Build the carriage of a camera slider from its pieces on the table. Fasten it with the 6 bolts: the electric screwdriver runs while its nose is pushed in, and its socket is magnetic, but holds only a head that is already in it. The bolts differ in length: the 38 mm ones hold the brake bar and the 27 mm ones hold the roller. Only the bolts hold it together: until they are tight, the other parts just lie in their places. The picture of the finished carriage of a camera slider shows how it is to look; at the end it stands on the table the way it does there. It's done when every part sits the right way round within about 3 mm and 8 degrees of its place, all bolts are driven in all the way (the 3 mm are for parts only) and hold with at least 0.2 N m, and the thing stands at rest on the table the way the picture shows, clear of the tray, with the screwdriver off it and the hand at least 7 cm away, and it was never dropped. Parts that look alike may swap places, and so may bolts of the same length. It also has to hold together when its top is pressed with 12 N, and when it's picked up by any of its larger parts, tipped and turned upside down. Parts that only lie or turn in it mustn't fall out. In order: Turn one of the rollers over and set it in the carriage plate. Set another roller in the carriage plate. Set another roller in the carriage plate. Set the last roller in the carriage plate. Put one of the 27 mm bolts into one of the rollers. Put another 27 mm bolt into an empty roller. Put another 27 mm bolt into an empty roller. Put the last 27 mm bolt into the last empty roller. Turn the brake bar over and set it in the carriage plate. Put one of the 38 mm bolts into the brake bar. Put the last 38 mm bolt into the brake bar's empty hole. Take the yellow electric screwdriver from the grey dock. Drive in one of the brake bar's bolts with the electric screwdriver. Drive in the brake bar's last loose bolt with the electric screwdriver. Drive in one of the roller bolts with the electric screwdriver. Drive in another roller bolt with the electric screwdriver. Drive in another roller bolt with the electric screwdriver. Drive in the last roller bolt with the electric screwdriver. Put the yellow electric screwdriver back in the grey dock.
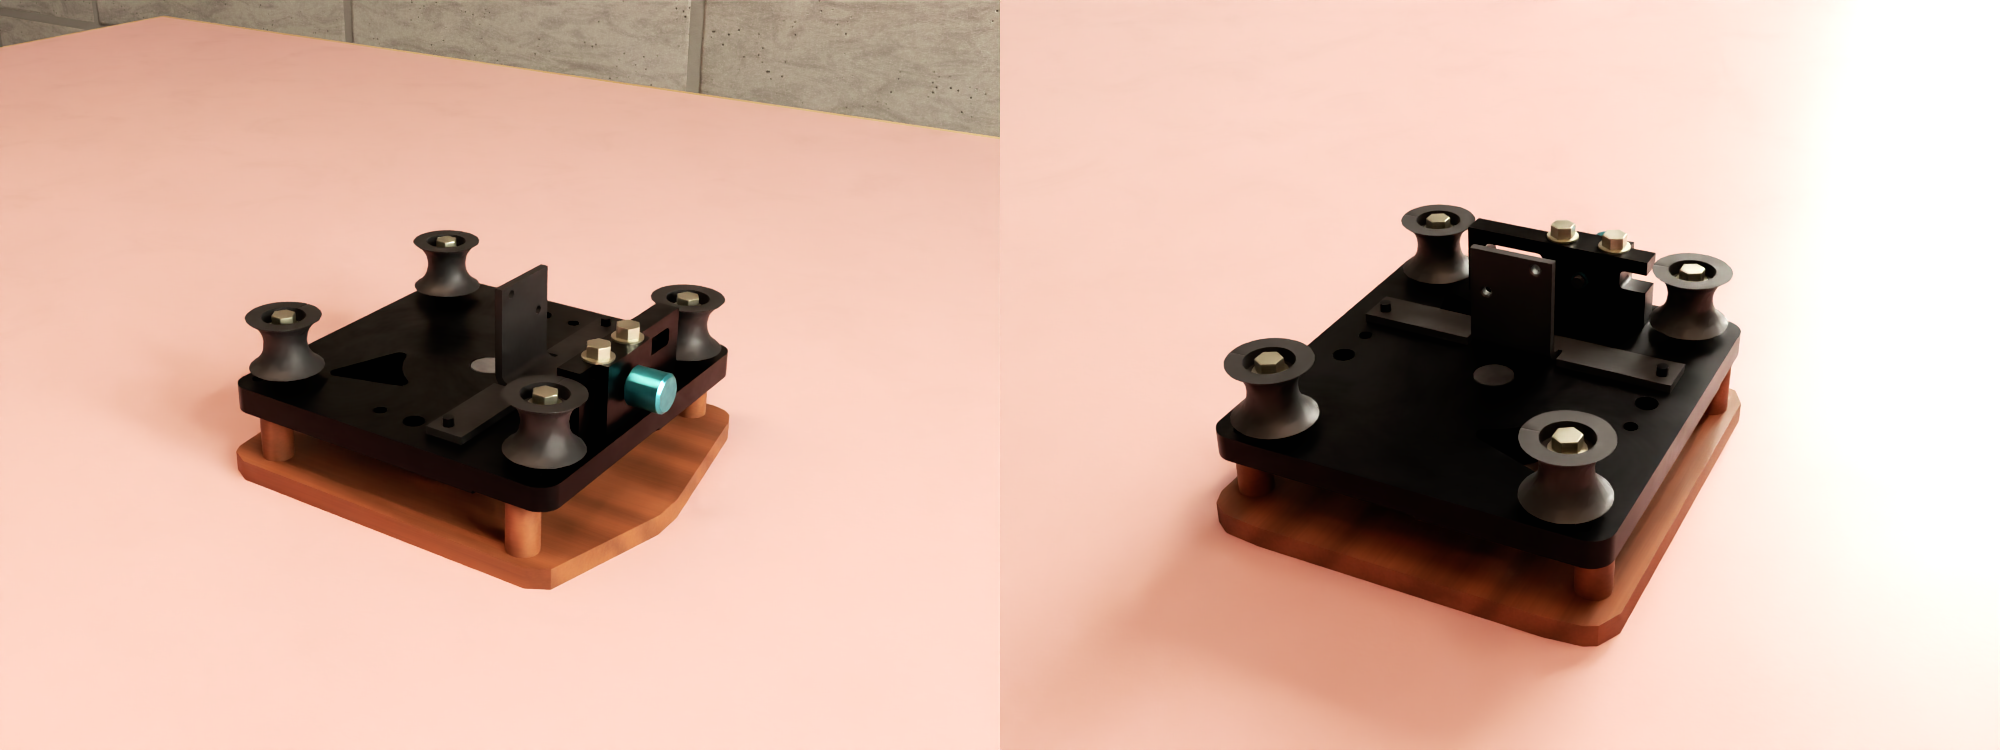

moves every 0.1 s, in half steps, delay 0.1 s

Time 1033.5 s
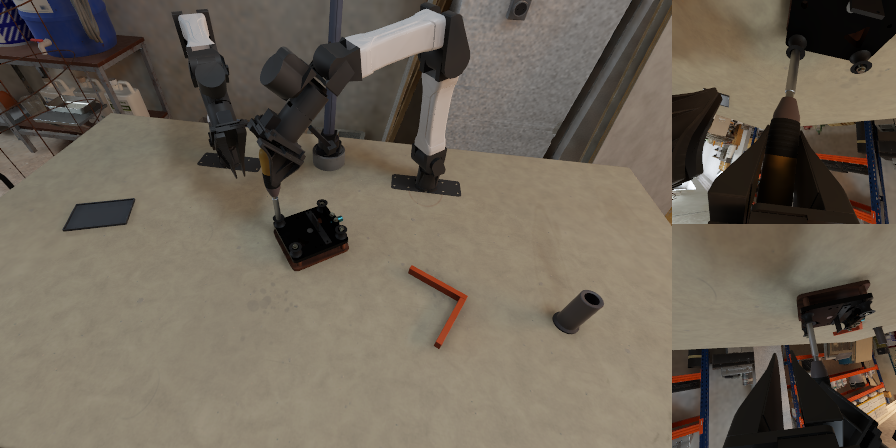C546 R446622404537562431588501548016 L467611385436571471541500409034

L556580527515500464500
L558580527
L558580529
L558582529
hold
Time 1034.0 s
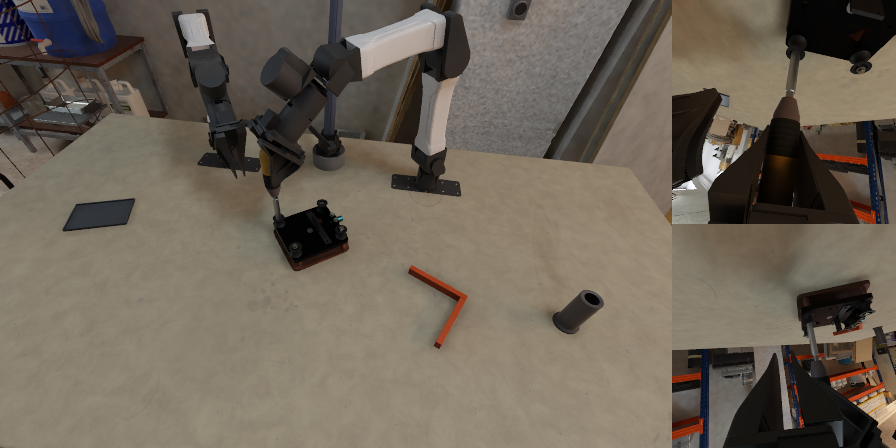C546 R446622404537562431588501548016 L467611386436571471541500409034

L560582528
L560582528516500462500
L560584528
L561584530
L563586529
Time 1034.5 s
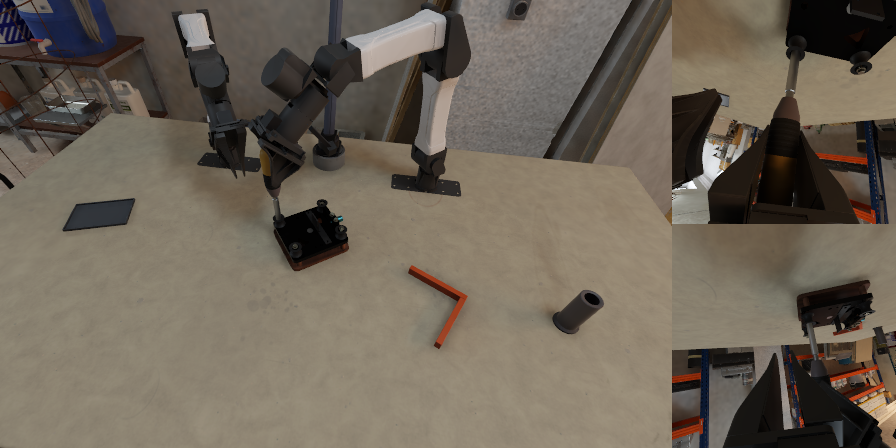C546 R446622404537562431588501548016 L467611386436571471541500409034

hold
L563586529
L563586531
L563588531517502459500
L564588533
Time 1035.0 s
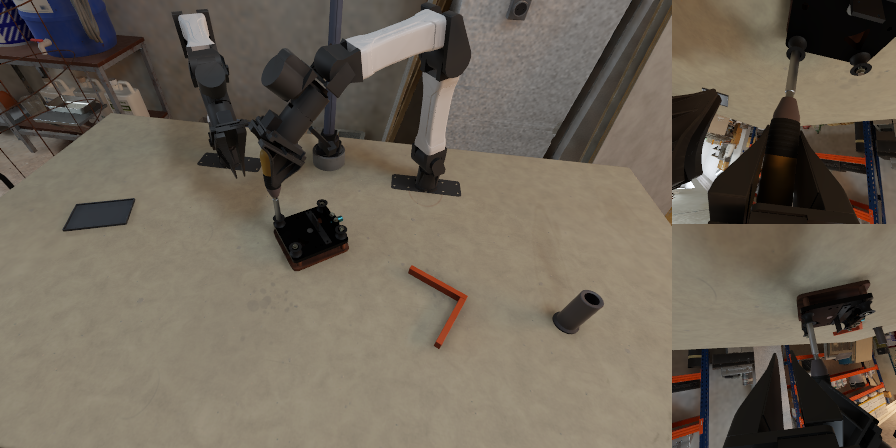C546 R446622404537562431588501548016 L468612386436571471541500409034

L564590533
hold
L567592535
L567594535
L567596535
L567596535517504458500
L567596535
hold
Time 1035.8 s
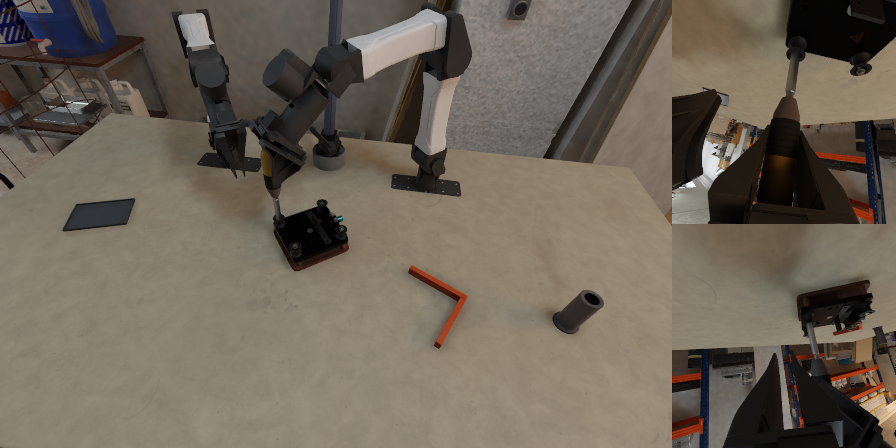C546 R446622404537562431588501548016 L468612386435570471541500409034

hold
L567596535519502457500
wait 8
L563588531517502459500
L548556521512502471500
L530516510507502488500
L513474500499502502500
L496438493492502515500
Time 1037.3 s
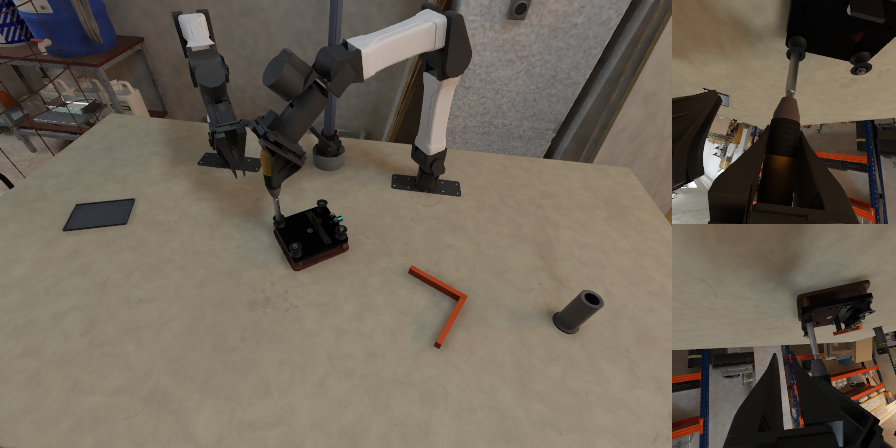C546 R446622404537562431588501548016 L468612386435570471541500409034

L486420487488502522500
L477404484485502527500
L472390481482502532500
L467378481479504535500
L465380479
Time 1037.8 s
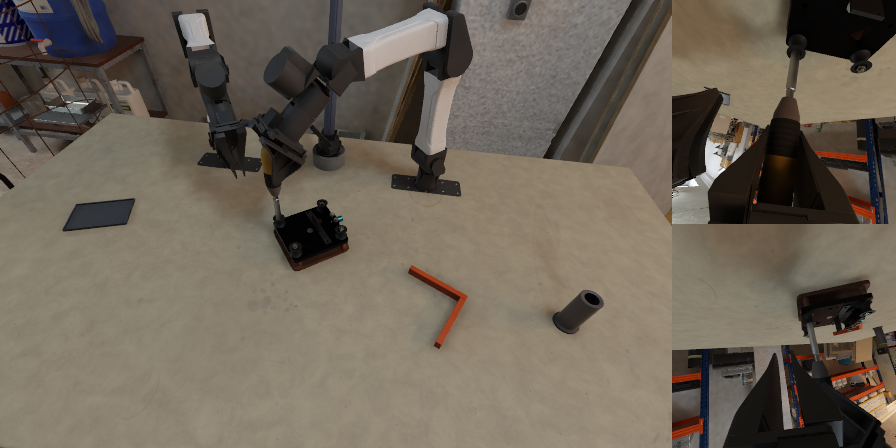C546 R446622404537562431588501548016 L468610385434569470541500409034

L462386476481502533500
L459396475
L462412478483502528500
L467424479
L472428481
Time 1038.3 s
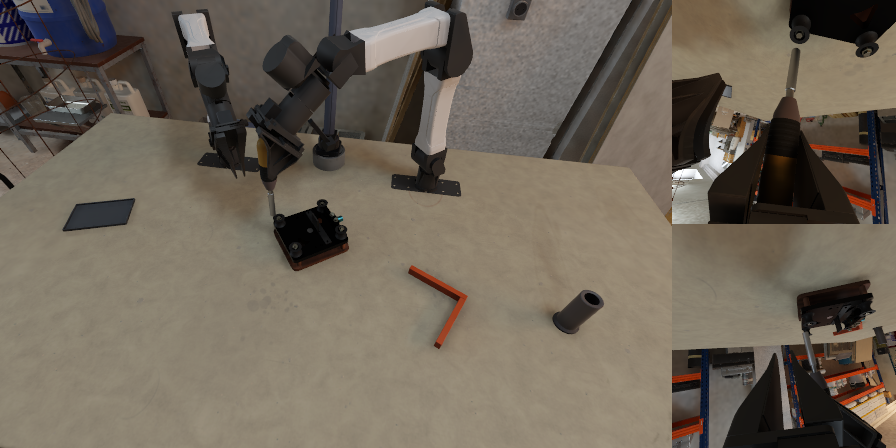C546 R446622404537562431588501548016 L466605384431566469541499409034

L472426481
L472424481
hold
L477436484489502520500
hold
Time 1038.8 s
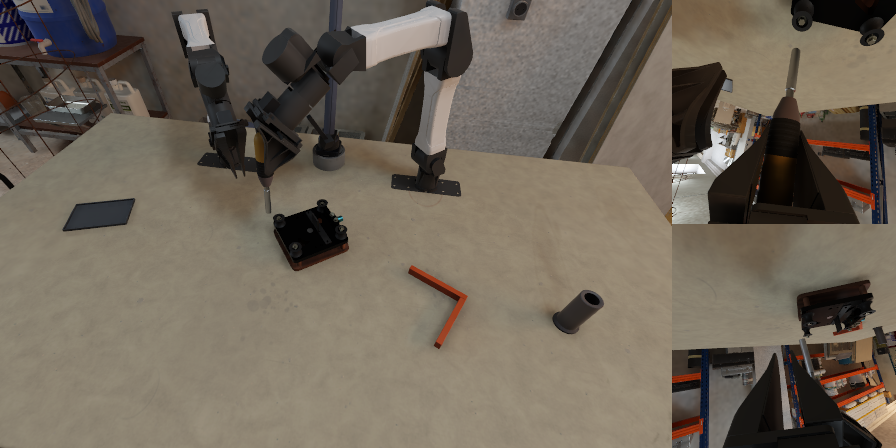C546 R446622404537562431588501548016 L465602384429563468540499409034

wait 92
L482454489
hold
hold
hold
hold
hold
hold
hold
hold
hold
hold
hold
hold
hold
hold
hold
hold
hold
hold
hold
hold
hold
hold
hold
hold
hold
hold
hold
hold
hold
hold
hold
hold
hold
hold
hold
hold
hold
hold
hold
L484456488491500513500
L487464483497496505500
L491470476502492499500
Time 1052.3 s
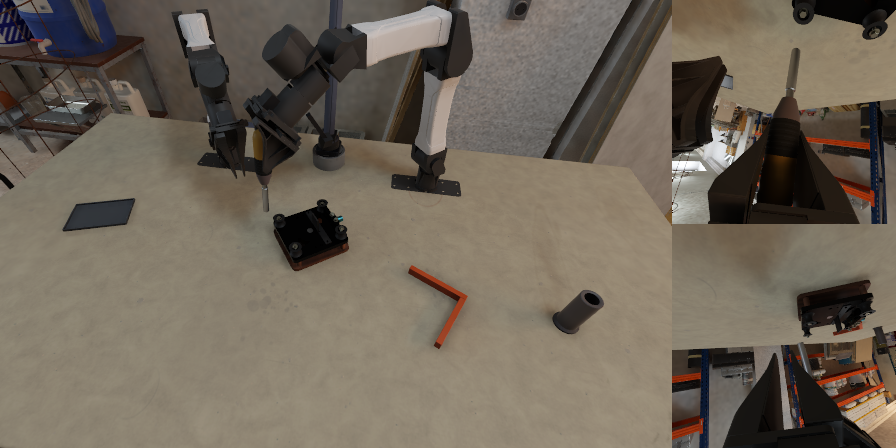C546 R446622404537562431588501548016 L464600383429562468540499409034

L490466459501488498500
L493460442500484500500
L520456425497478505500
L547452413494472508500
L564452406493470511500
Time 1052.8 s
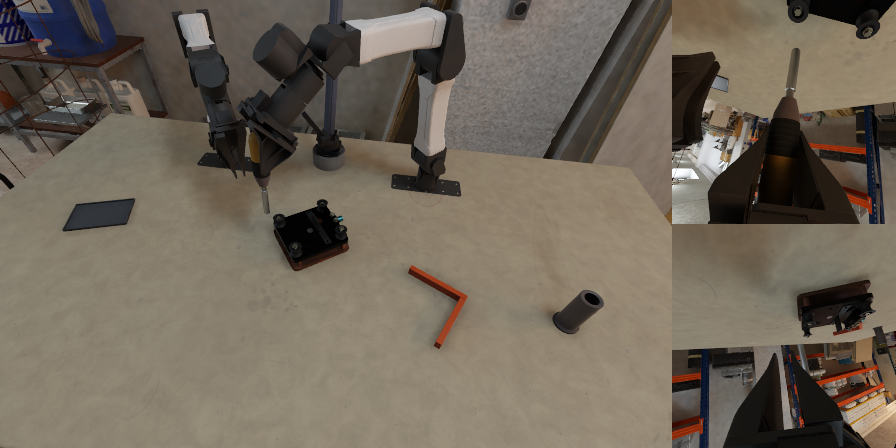C546 R446622404537562431588501548016 L464600380433567467543499410034

L567450403489468514500
L559446410486470517500
L548444423485476519500
L536450446483482520500
L522458462
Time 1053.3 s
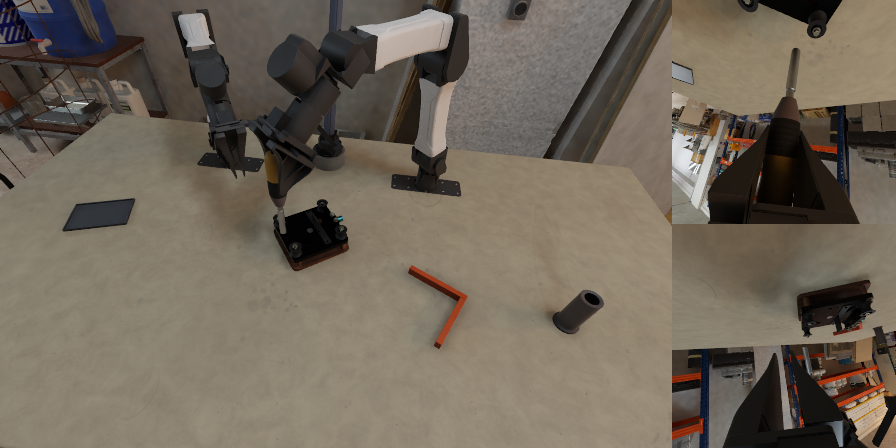C546 R446622404537562431588501548016 L475601365440568458557499418034

L512466478
L504470486
L497464488483498520500
hold
hold
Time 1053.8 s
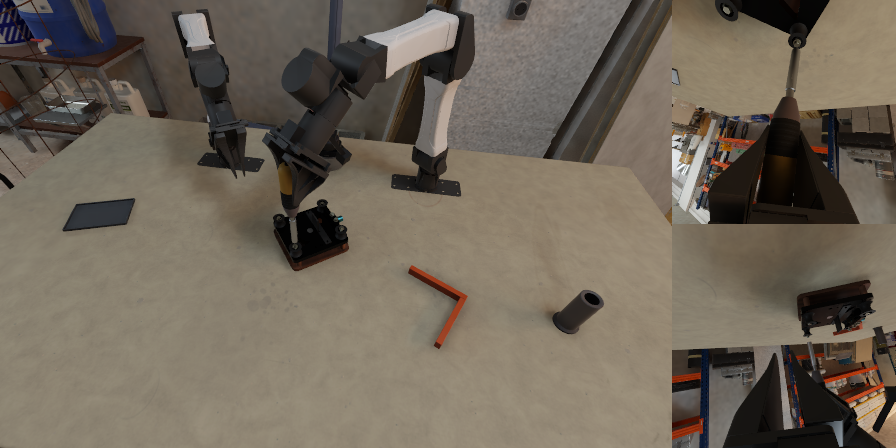C546 R446622404537562431588501548016 L480605364443569456560499420034

hold
hold
hold
hold
hold
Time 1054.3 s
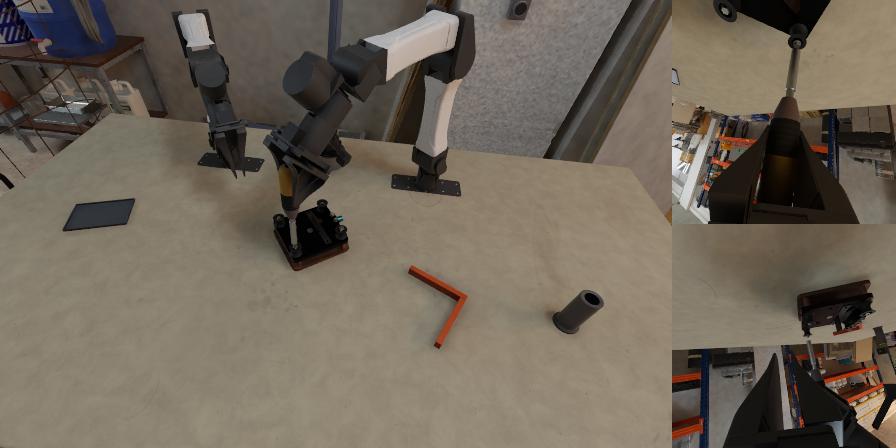C546 R446622404537562431588501548016 L480606363442568455560499420034

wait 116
L489442484
L485458486489498514500
L481474485493498512500
L478476483
L478476482
L475476480
L475474480
hold
L475470480
hold
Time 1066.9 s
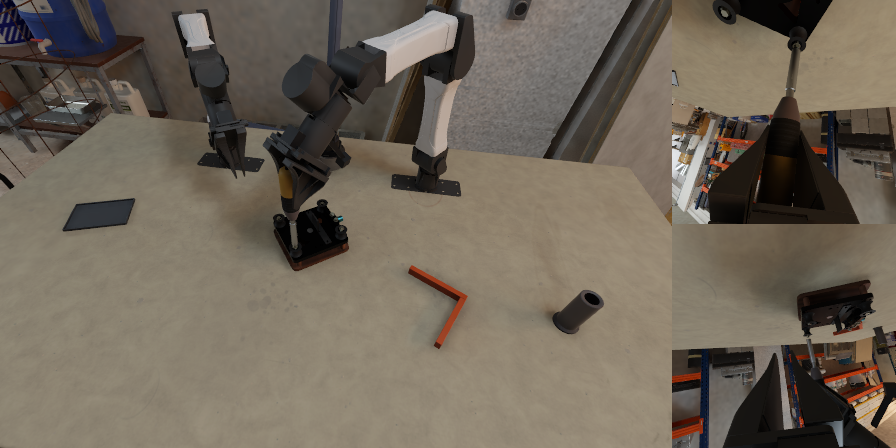C546 R446622404537562431588501548016 L480607363443569456561499420034

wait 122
L478468482
L478472483491500511500
L480476483
L481480485492500509500
L483484484494500508500
L483490486495500506500
L486492487
L486488487495500506500
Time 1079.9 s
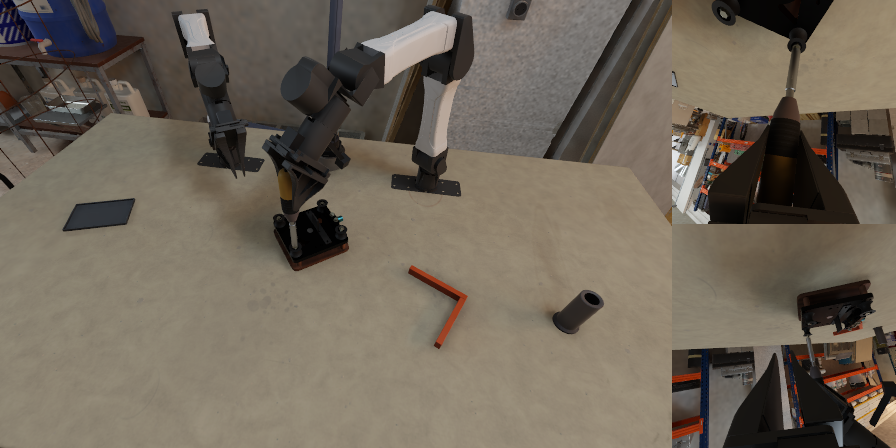C546 R446622404537562431588501548016 L479608363443570456560499420034

hold
hold
hold
hold
hold
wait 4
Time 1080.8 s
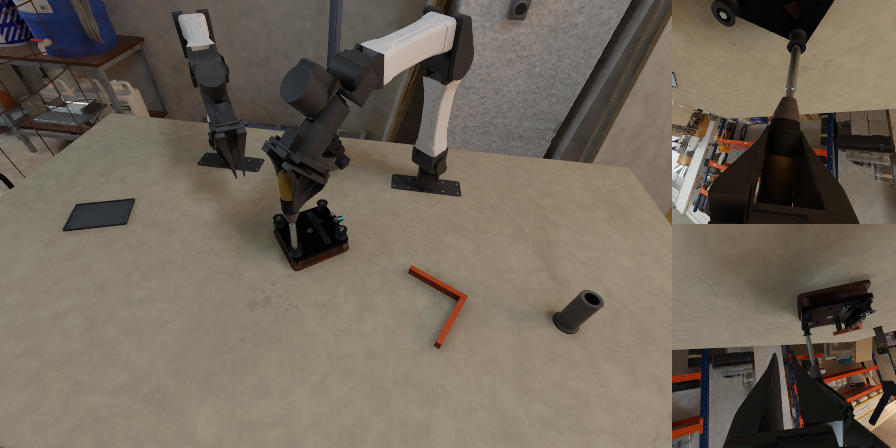C546 R446622404537562431588501548016 L479608363443570456560499420034

hold
hold
hold
hold
hold
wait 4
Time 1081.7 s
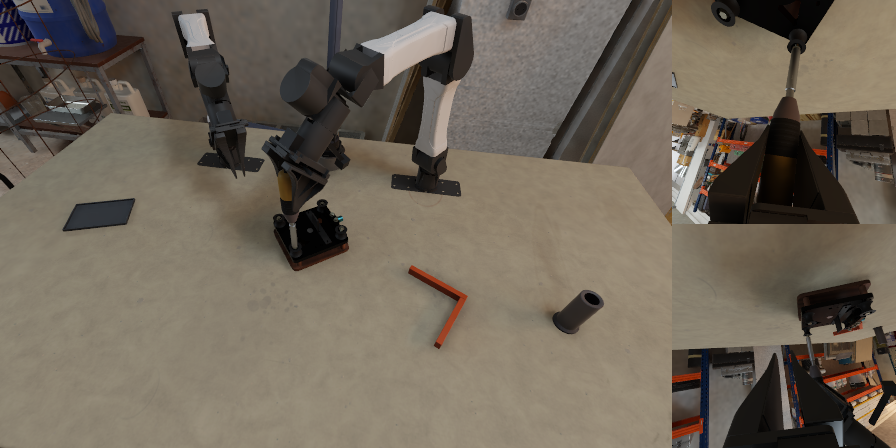C546 R446622404537562431588501548016 L479608363443570456560499420034

hold
hold
hold
hold
hold
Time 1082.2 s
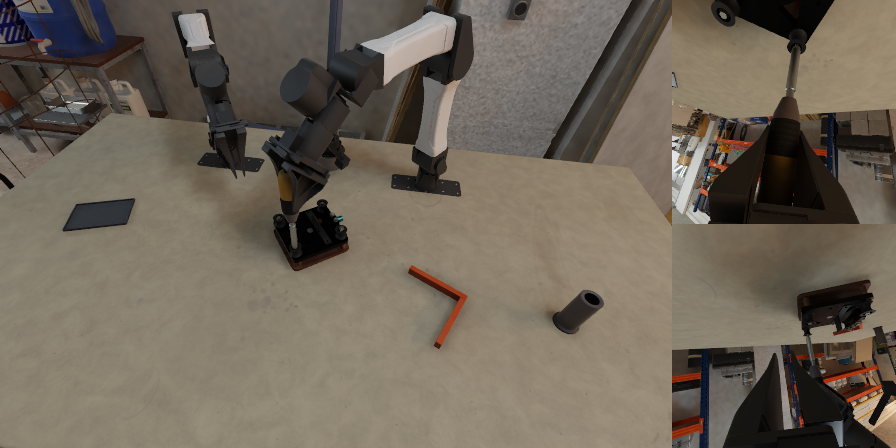C546 R446622404537562431588501548016 L479608363443570456560499420034

hold
hold
hold
hold
hold
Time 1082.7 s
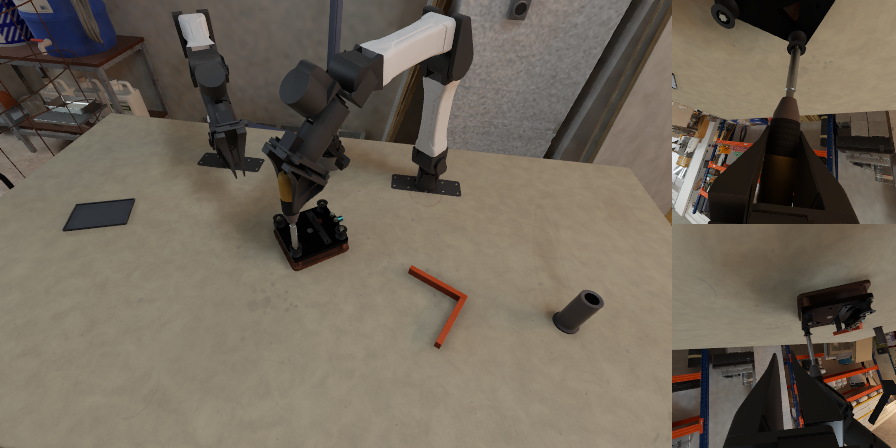C546 R446622404537562431588501548016 L480609363444570457560499420034

hold
hold
hold
hold
hold
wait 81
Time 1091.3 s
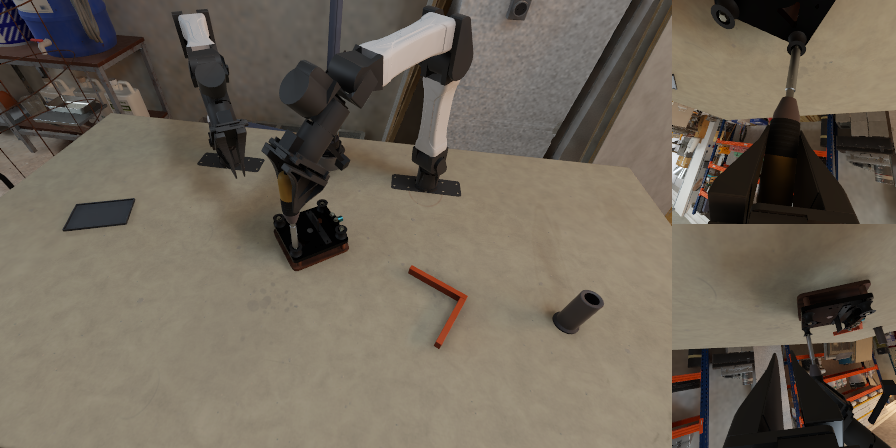C546 R446622404537562431588501548016 L480609363444570457560499420034

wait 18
L481474487493498511500
L478472483
L477470484493498512500
L476470482
hold
L478470483
L489472491492500509500
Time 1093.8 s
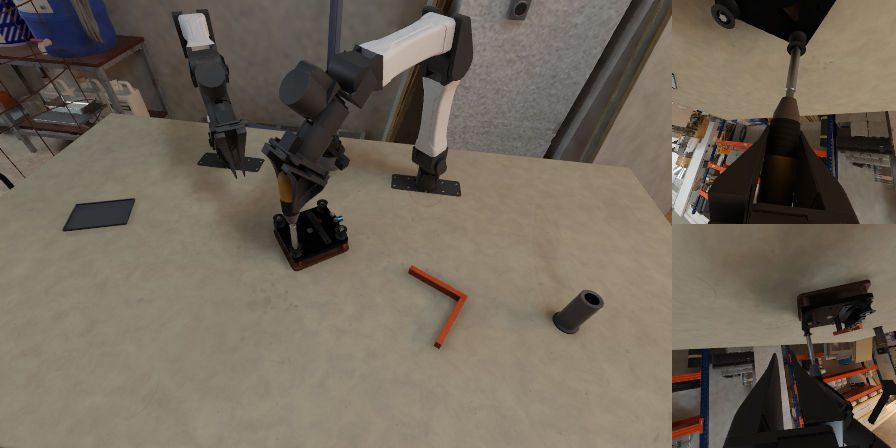C546 R446622404537562431588501548016 L479609363444570457561500421034

L501482498495502504500
L507512504501502496500
L515542510509502487500
L522566517515502479500
L530586523521502473500
L536602529526502467500
L543610533529502464500
L545604533527500465500
L547592532524500468500
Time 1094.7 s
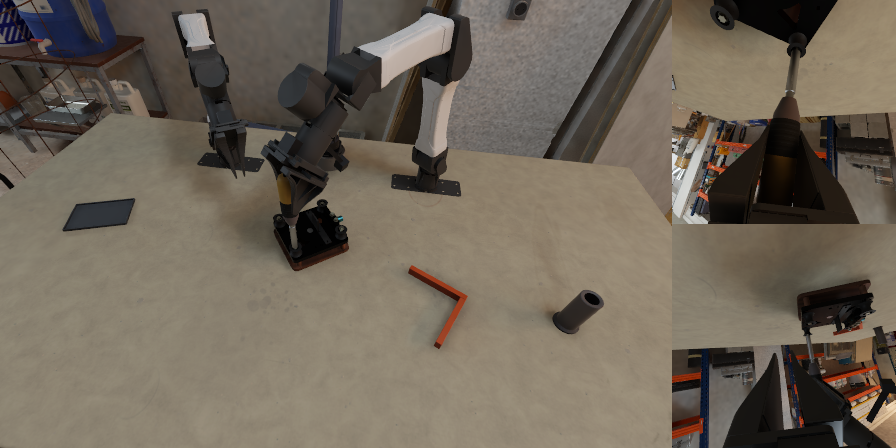C546 R446622404537562431588501548016 L479610363445571457561499420034

L547584532523500470500
L548580534
L548578534523500472500
L548578536
L550578535
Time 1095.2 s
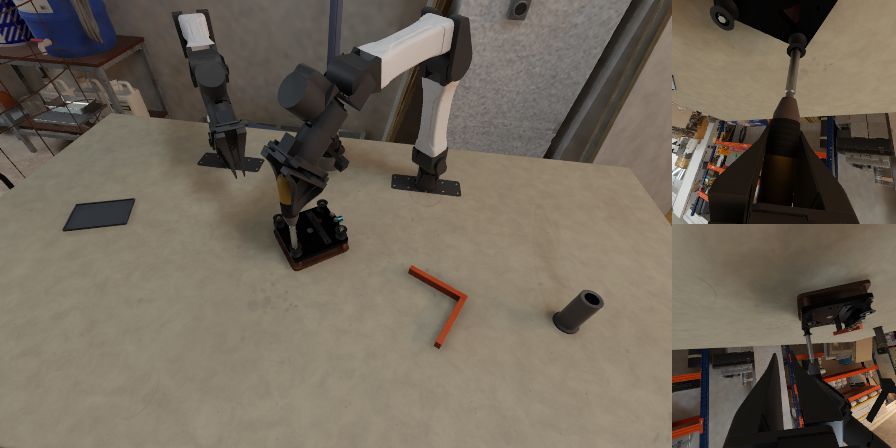C546 R446622404537562431588501548016 L479611363445571457561499420034

L551578537
L551580537
hold
hold
L551582537
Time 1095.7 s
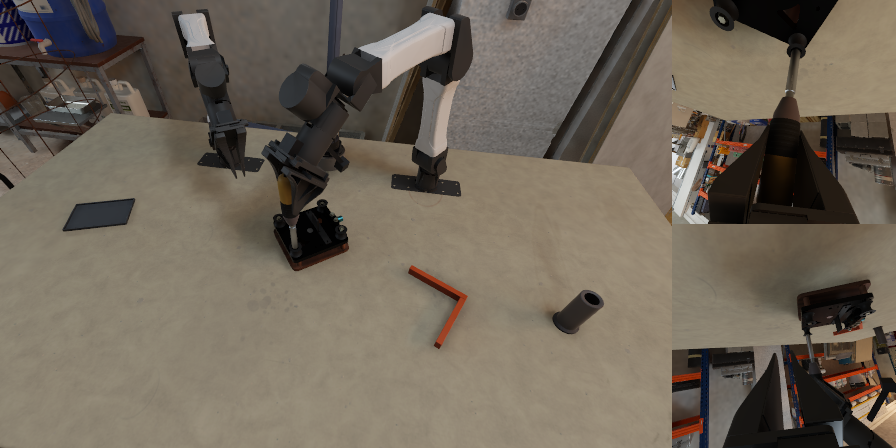C546 R446622404537562431588501548016 L480611363444571457561499420034

L551582537524502470500
L551582539
L551582539
L552584541526502469500
hold
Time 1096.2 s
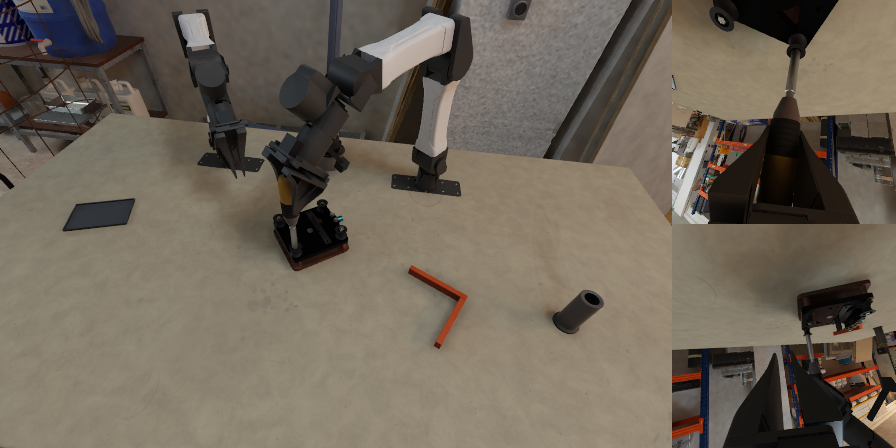C546 R446622404537562431588501548016 L480611363444571457561499420034

L552586541
hold
L554586540
L554586542
L554586542
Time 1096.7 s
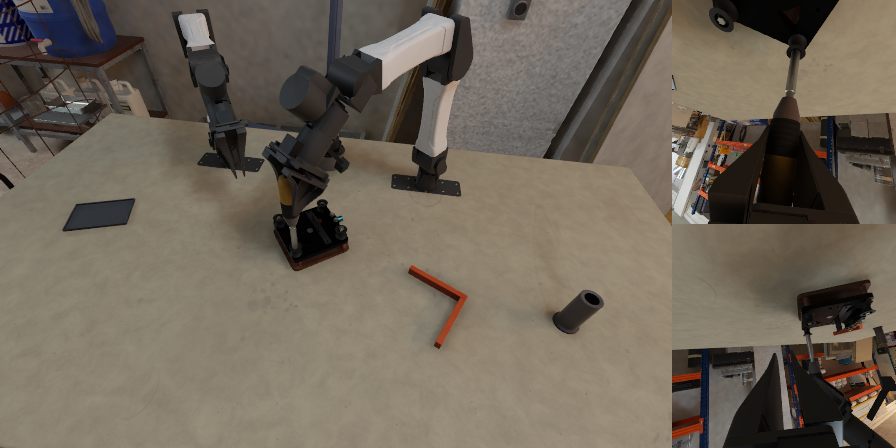C546 R446622404537562431588501548016 L480611363444571457560499420034

L554586542
L556588542
L556588542528502467500
L556588542
L557590544
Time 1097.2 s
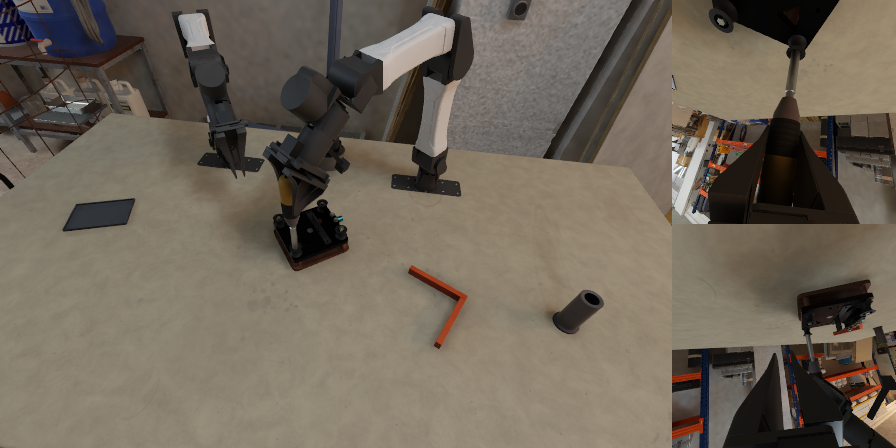C546 R446622404537562431588501548016 L480611363444571457560499420034

hold
L559592545
hold
L559592545
L559592545
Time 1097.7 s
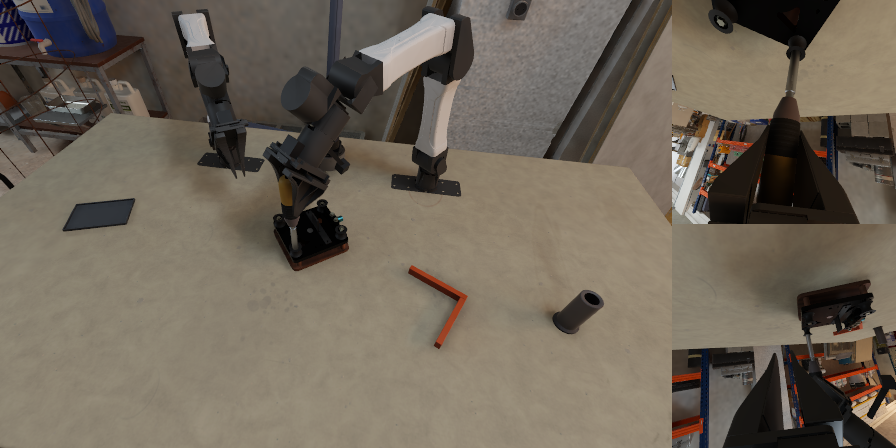C546 R446622404537562431588501548016 L480612363444571457560499420034

L559594545
L560594547529502464500
hold
L560594547
hold
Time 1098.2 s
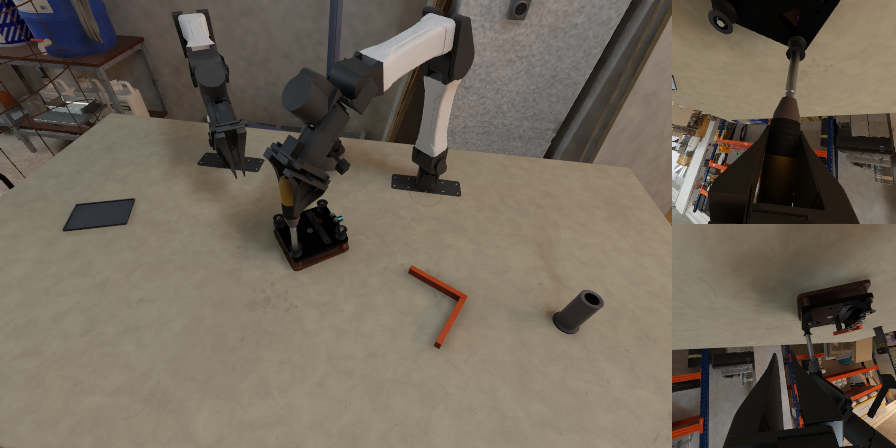C546 R446622404537562431588501548016 L480612363444570457560499420034

L560594547531502464500
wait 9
L559592545529502464500
L544564537522502475500
L523526522511504486500
L506484513499504498500
L488446503490506509500
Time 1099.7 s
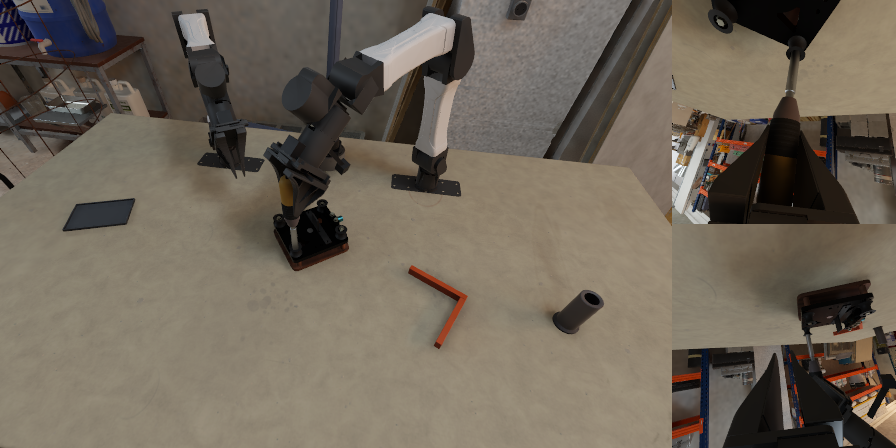C546 R446622404537562431588501548016 L480612363443570457561500421034

L480424497484506517500
L474408489480506523500
L470392484474506526500
L468378482471506529500
L465378479
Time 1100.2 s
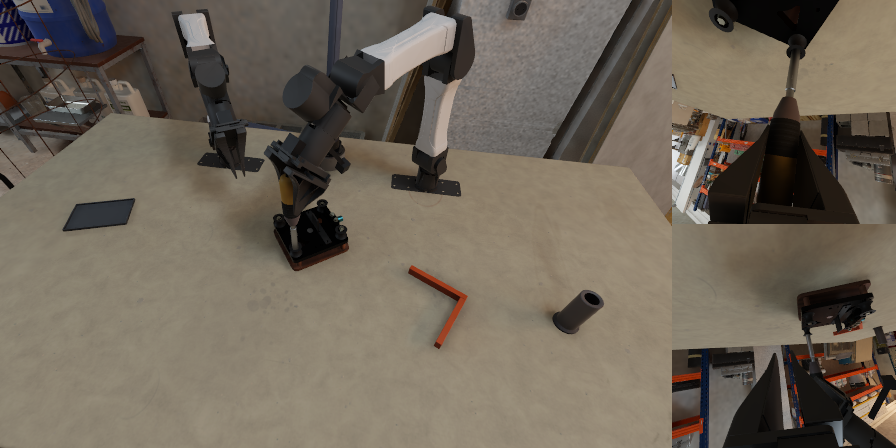C546 R446622404537562431588501548016 L479610364442569456560500420034

L464382477473504529500
L463390473475504528500
L462398470
L461398468474502526500
L461396468
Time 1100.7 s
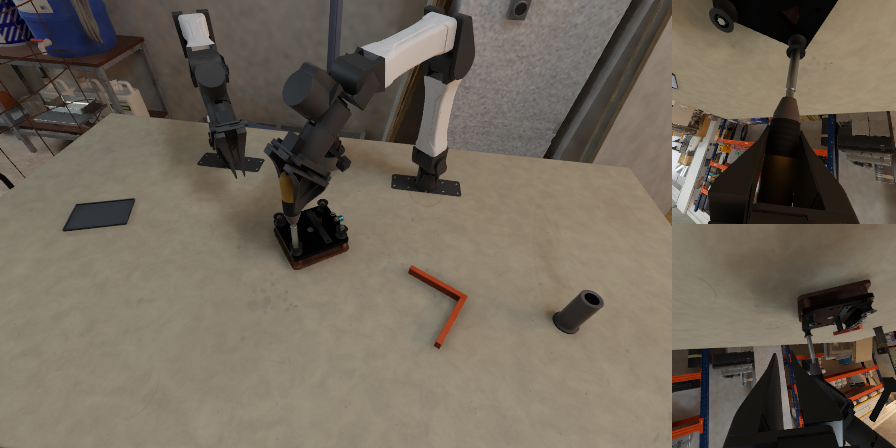C546 R446622404537562431588501548016 L480609364442569456560499420034

L463390465475502528500
L462388463
L462388463
hold
L461392466
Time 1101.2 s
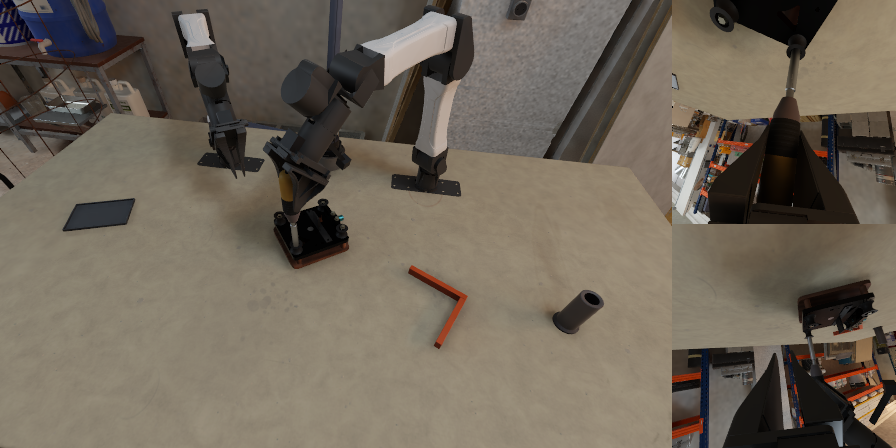C546 R446622404537562431588501548016 L480608363443570457560500420034

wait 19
L463396465
L468406470473502529500
L474418476474500526500
L477426480474500524500
L478436483475500522500
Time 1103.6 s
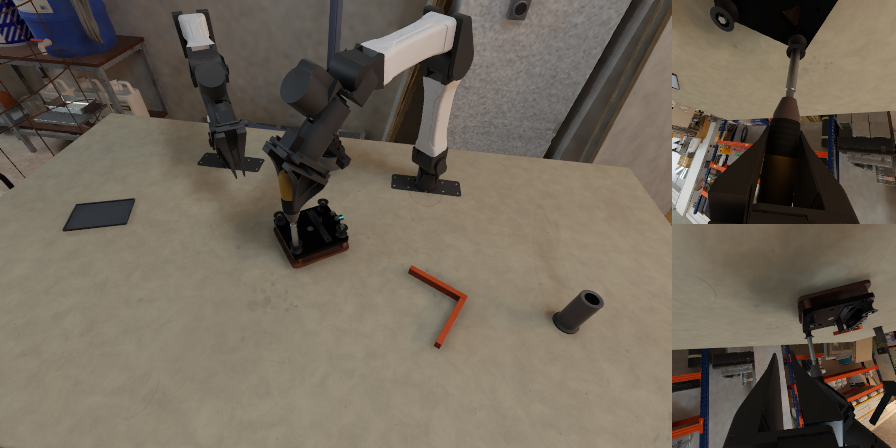C546 R446622404537562431588501548016 L480608364443570457560500420034

L481446485478500519500
L483450486480500518500
L487452491
L489456493
hold
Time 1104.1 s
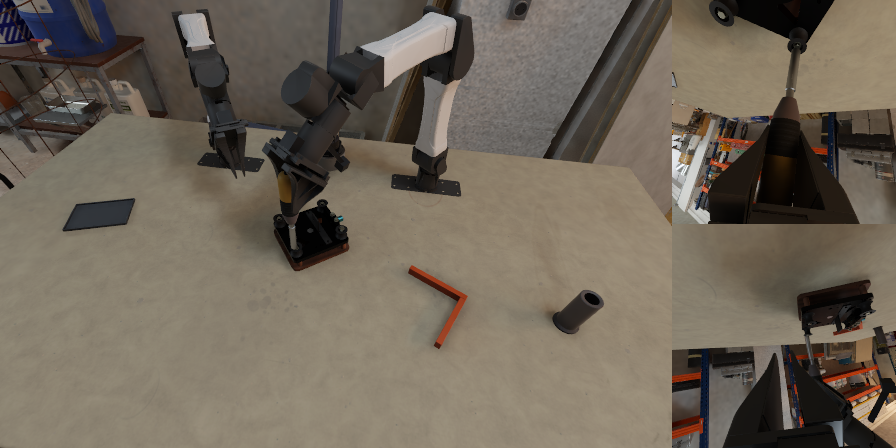C546 R446622404537562431588501548016 L479609363442569456560499420034

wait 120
L488450489485500513500
L490464488489500512500
L494482487496498507500
L495490485498498507500
L495490485500498506500
L487474483497498509500
L479450477491498517500
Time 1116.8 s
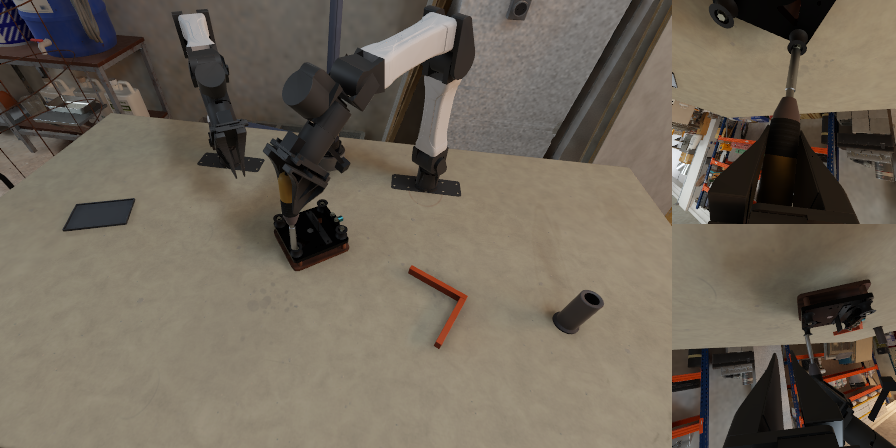C546 R446622404537562431588501548016 L479610363442568455560499420034

L471428473484498523500
L466408468479498529500
L465398467477498530500
L465396467476498530500
L468398468
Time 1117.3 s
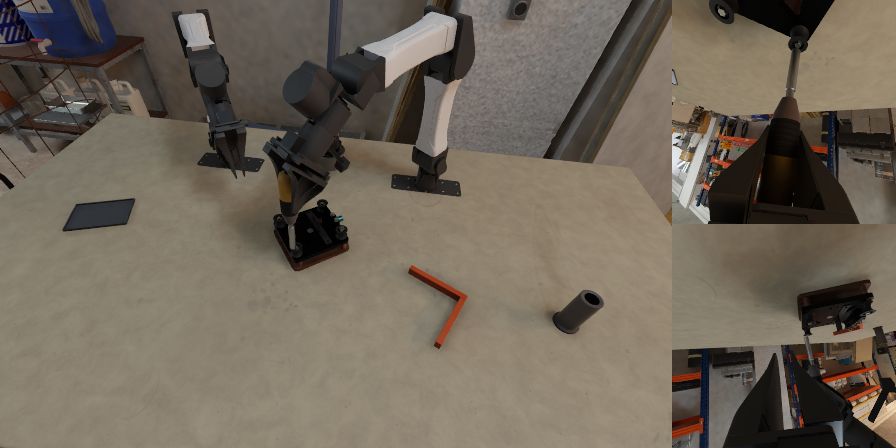C546 R446622404537562431588501548016 L479608362441567455560499420034

L471404471
L474408474480500525500
L476410476
L479410477482500524500
L481412478
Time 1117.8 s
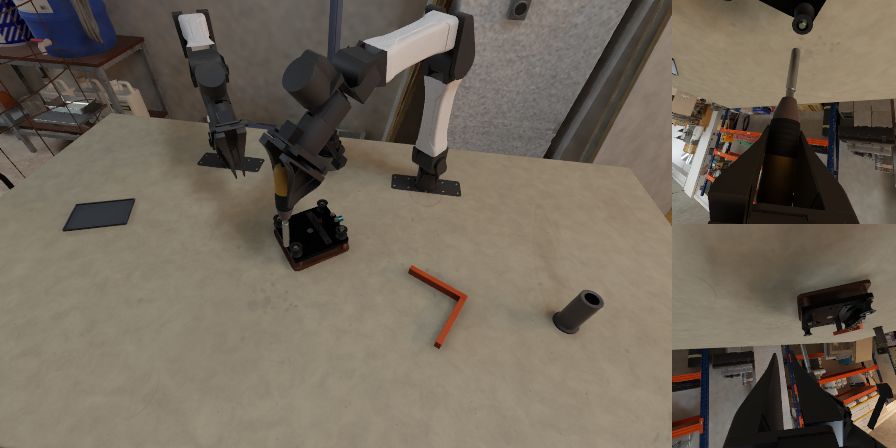C546 R446622404537562431588501548016 L477603361439563453561499420034

L482418480483500522500
hold
L485428484
hold
hold
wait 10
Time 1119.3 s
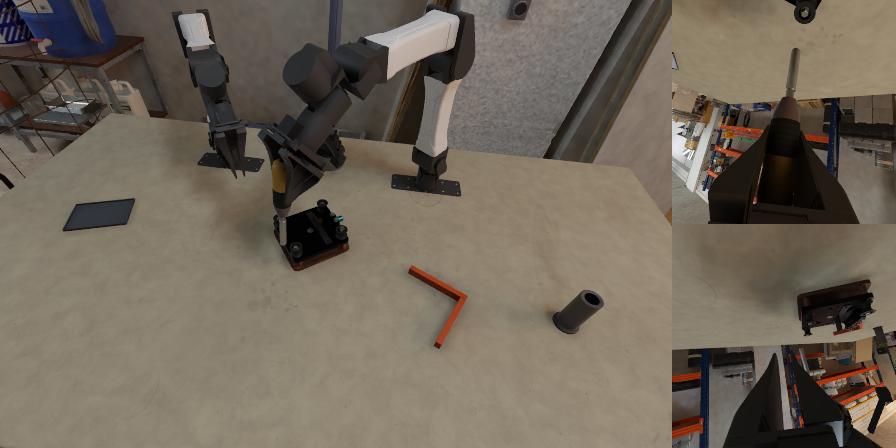C546 R446622404537562431588501548016 L477601360438562452561499420034

hold
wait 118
L488440487488500516500
L493456490493500506500
L502472491499498496500
L510468491500498494500
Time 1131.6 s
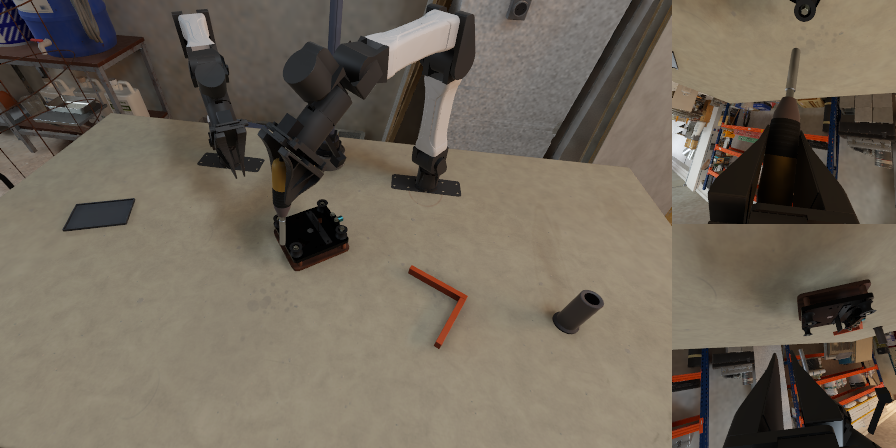C546 R446622404537562431588501548016 L477601360438562452561499420034

L518460491500496494500
L545458510
L576454530496492499500
L595454547492492502500
L611450559489492505500
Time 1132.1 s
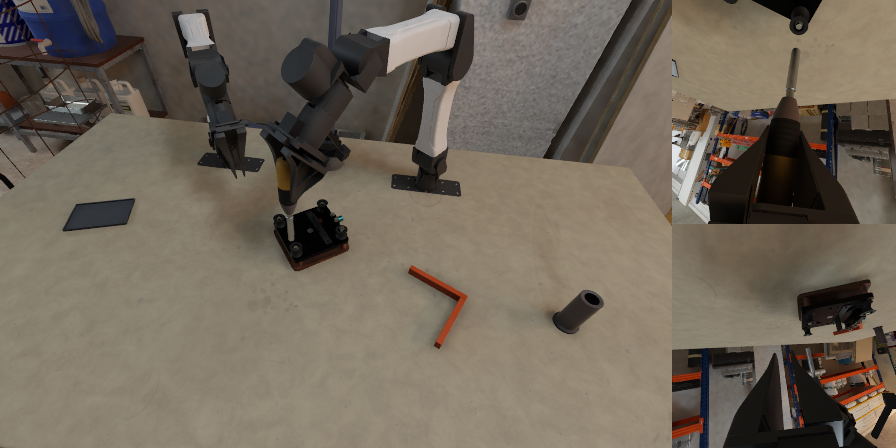C546 R446622404537562431588501548016 L480601361442568455561499421034

L612448563486492510500
L598454550485492513500
L577466536483492513500
L559478522483492513500
L539486511483494513500
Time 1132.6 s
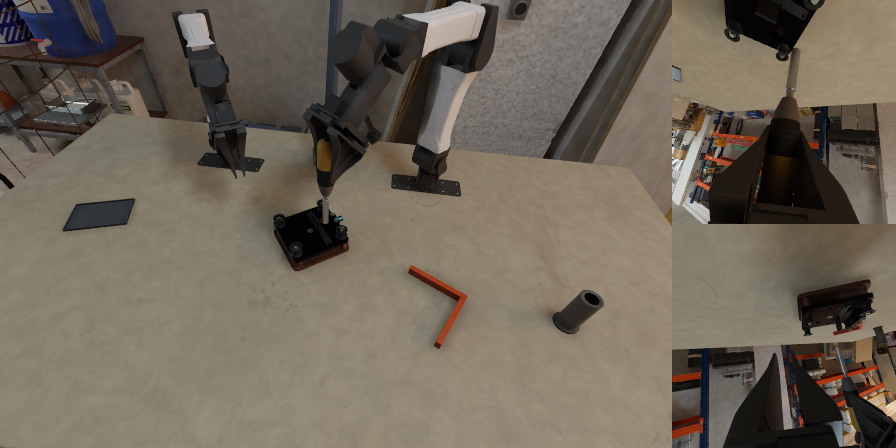C546 R446622404537562431588501548016 L498598373444568452564499423034

L523488501482496516500
L513488494
L503486491
L498480486
hold
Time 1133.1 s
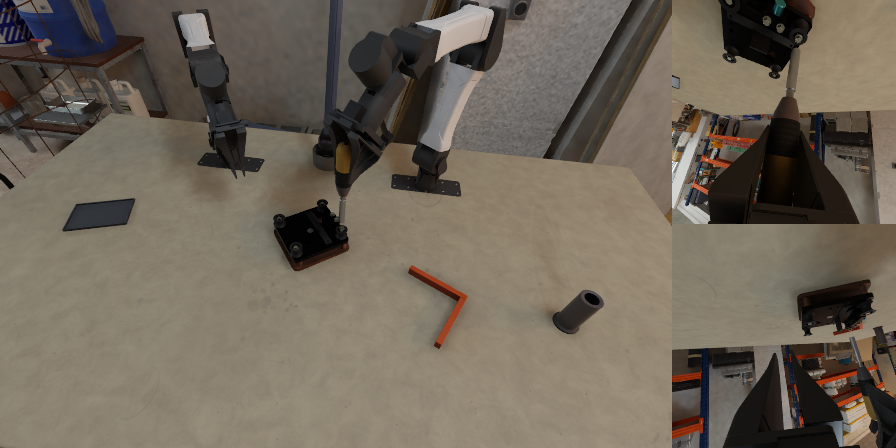C546 R446622404537562431588501548016 L505604377446568451566498425034

L488462481482500516500
hold
hold
hold
hold
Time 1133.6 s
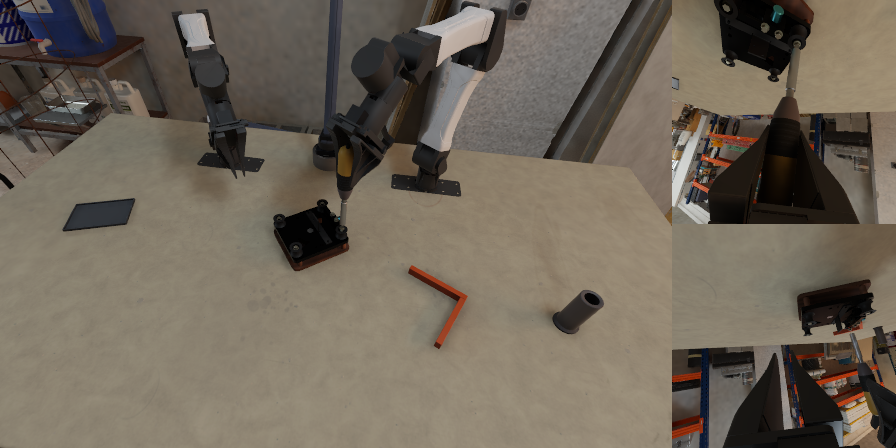C546 R446622404537562431588501548016 L506605378445568451566498425034

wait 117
L479458479486500515500
L474460476489498514500
L471464473
L469466472491498513500
L468468470
L471464471491498513500
hold
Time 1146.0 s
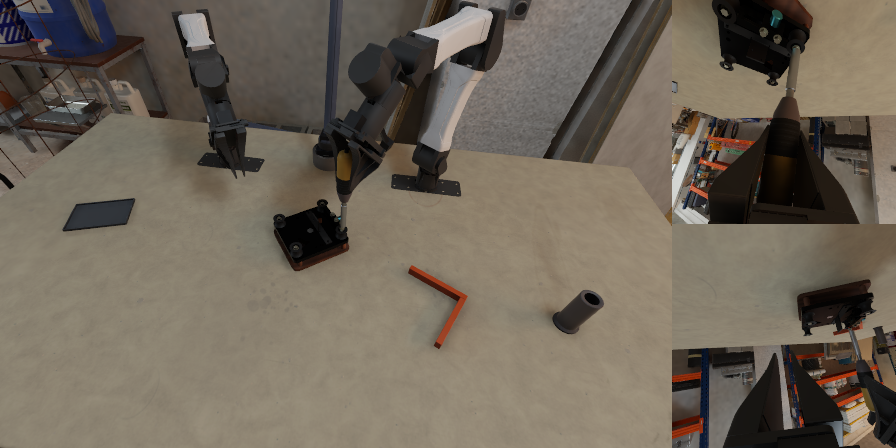C546 R446622404537562431588501548016 L505608377447570452566499425034

L474454474
hold
hold
hold
hold
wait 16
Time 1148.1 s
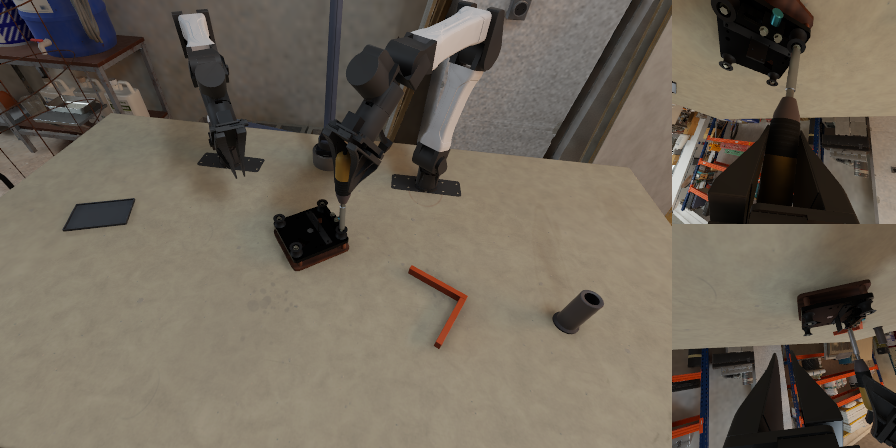C546 R446622404537562431588501548016 L505608377447570452566499425034

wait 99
L482458482
L488458489
L491458490
hold
L488468489489498514500
L485478486493498511500
L485482484
hold
L485482484
hold
hold
hold
hold
hold
hold
hold
hold
hold
hold
hold
hold
hold
hold
hold
hold
hold
hold
hold
hold
hold
hold
hold
hold
hold
hold
hold
hold
hold
hold
hold
hold
hold
hold
hold
hold
hold
hold
hold
hold
hold
hold
hold
hold
hold
hold
hold
hold
hold
hold
hold
hold
hold
hold
hold
hold
hold
hold
hold
hold
hold
hold
hold
hold
hold
hold
hold
hold
hold
hold
hold
hold
hold
hold
hold
hold
hold
hold
hold
hold
hold
hold
hold
hold
hold
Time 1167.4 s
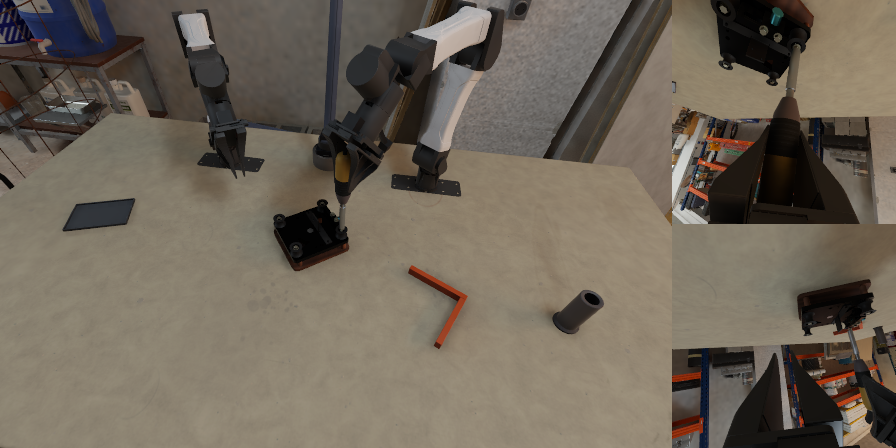C546 R446622404537562431588501548016 L505608377447570452566499425034

hold
hold
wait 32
L482476482
L482474480491500511500
L479472479490500509500
